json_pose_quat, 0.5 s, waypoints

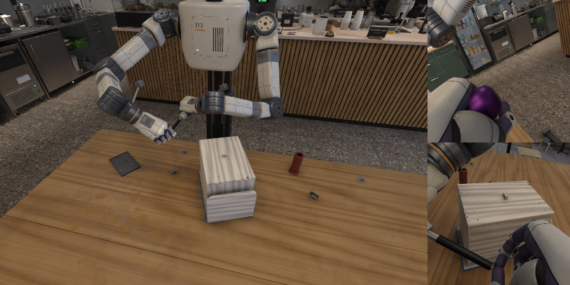R 517 -77 236, -42 12 -90, 27 96 0, 0, tips 19 41 106, 20 53 108, 7 45 63, -10 43 56, -22 42 51. L 327 -44 233, -43 -23 -87, 25 90 -36, 0, tips 37 -63 103, 20 -34 73, 5 -34 71, -9 -31 64, -22 -31 62. Base. Camera 1101 232 712, -77 -17 -62, -22 98 0
{"right": {"position": [0.517, -0.077, 0.236], "rotation": [0.223, -0.132, -0.965, -0.031], "gripper": 0.000, "thumb": [0.019, 0.041, 0.106], "index": [0.020, 0.053, 0.108], "middle": [0.007, 0.045, 0.063], "ring": [-0.010, 0.043, 0.056], "little": [-0.022, 0.042, 0.051]}, "left": {"position": [0.327, -0.044, 0.233], "rotation": [0.197, -0.162, -0.955, 0.154], "gripper": 0.000, "thumb": [0.037, -0.063, 0.103], "index": [0.020, -0.034, 0.073], "middle": [0.005, -0.034, 0.071], "ring": [-0.009, -0.031, 0.064], "little": [-0.022, -0.031, 0.062]}, "base": [0.000, 0.000, 0.000]}

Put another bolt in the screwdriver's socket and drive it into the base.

{"right": {"position": [0.507, -0.073, 0.238], "thumb": [0.020, 0.053, 0.098], "index": [0.021, 0.043, 0.101], "little": [-0.022, 0.041, 0.051]}, "left": {"position": [0.328, -0.044, 0.233], "rotation": [0.196, -0.163, -0.955, 0.153], "thumb": [0.034, -0.074, 0.097], "index": [0.022, -0.045, 0.054], "middle": [0.007, -0.043, 0.055], "ring": [-0.011, -0.041, 0.054], "little": [-0.021, -0.039, 0.050]}}
